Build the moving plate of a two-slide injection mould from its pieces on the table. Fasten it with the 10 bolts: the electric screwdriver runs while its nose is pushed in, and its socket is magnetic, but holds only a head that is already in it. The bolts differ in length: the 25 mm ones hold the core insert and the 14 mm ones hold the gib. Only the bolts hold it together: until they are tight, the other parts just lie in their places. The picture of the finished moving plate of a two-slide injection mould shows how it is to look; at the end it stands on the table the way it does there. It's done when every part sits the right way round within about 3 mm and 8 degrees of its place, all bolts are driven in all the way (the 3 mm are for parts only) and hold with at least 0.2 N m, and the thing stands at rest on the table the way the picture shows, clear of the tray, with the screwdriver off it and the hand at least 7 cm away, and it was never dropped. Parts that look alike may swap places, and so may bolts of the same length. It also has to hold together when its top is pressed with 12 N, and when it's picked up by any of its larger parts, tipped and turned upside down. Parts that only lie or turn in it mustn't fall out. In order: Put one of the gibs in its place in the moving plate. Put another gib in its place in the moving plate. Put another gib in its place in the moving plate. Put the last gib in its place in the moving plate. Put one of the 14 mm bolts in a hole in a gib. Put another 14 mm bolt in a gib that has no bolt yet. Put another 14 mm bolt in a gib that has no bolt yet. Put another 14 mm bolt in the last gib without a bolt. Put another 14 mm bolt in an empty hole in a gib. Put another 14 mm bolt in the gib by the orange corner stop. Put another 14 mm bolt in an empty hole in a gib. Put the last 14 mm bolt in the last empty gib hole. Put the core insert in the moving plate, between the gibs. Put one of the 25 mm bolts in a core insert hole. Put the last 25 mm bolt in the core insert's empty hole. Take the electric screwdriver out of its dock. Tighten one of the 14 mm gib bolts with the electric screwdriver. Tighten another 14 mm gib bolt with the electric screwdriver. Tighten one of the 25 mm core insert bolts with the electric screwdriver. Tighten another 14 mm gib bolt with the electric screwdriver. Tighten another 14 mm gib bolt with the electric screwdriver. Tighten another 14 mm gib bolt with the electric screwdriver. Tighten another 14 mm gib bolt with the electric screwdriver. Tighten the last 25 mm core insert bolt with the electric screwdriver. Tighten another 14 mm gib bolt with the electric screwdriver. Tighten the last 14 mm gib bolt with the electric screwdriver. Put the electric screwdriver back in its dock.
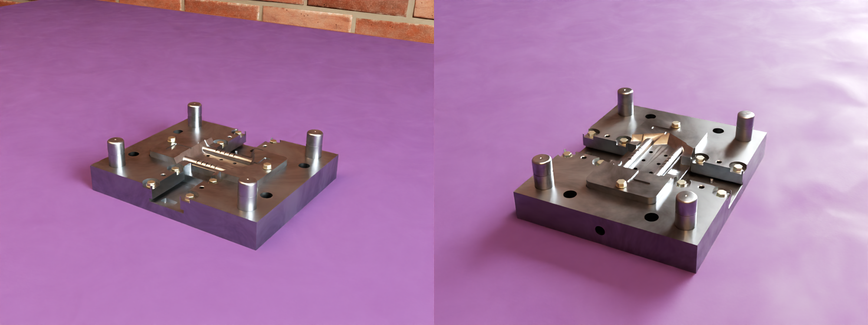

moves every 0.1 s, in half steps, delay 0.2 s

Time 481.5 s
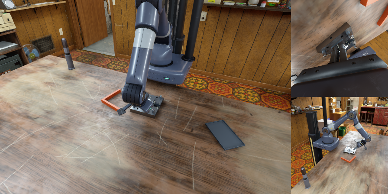C537 R500629404515576564421471553006e504518417

hold
hold
hold
hold
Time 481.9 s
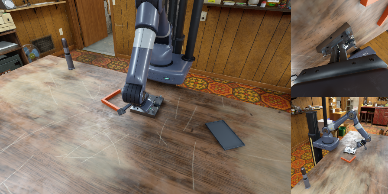C537 R500629404515576564421471553006e504518417

hold
hold
hold
hold
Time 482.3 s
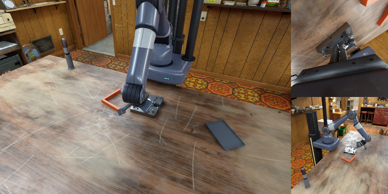C537 R500629404515576564421471553006e504518417

hold
hold
hold
hold
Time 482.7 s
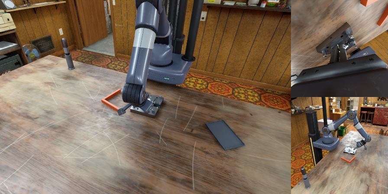C537 R500629404515576564421471553006e504518417

hold
hold
R500500502
hold
